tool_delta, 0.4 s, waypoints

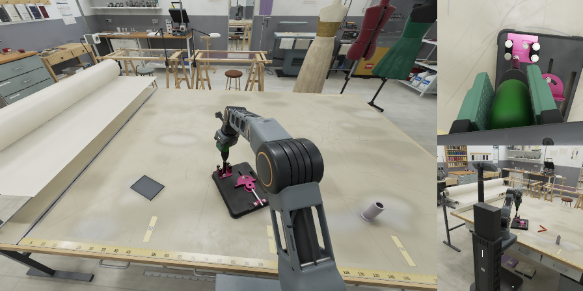R 22 505 603, -20 94 26, 79 0 62, 36. Base. Camera 1502, 0 64 76, 100 0 0

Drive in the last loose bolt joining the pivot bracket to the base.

R495500515500500500491 B500500500
